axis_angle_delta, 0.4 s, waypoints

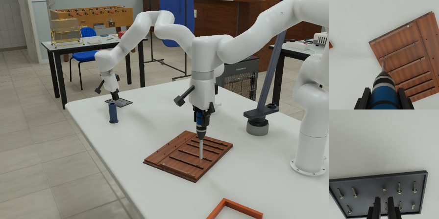R 438 -723 45, -24 -5 -97, 21 -98 0, 10. L 418 135 225, 0 -1 -100, 0 -100 1, 37. Camera 1018 978 688, -44 -81 -39, -88 48 -3

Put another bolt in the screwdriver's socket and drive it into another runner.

left position: 0.5 0.0 -1.0; rotation: 0.29 -0.96 0.00 0.5; gripper: 2.7
